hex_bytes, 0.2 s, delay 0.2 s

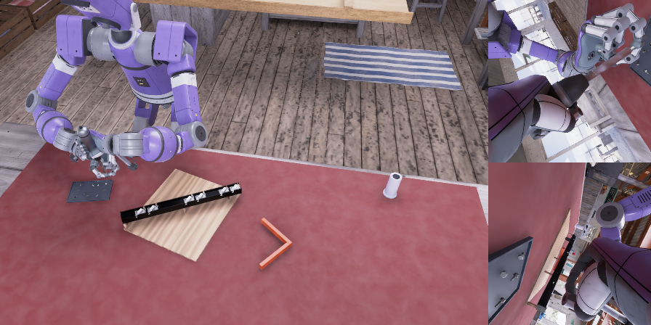R -477 1003 954, 38 26 -89, 92 0 40, 0, tips 18 40 106, 19 50 107, 7 44 65, -10 42 57. L -546 862 918, -90 27 -34, 33 -7 -94, 0, tips 36 -65 102, 19 -35 72, 5 -34 71, -9 -30 67. Base. Camera 1082, 0 70 72, 100 1 0

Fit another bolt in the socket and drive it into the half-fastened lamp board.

80C7D27A9800800800FD080079A8197F388381980A80C8388007FC8387CF8717277527EA7EBFFF800800800800800800800800800800800800800800800
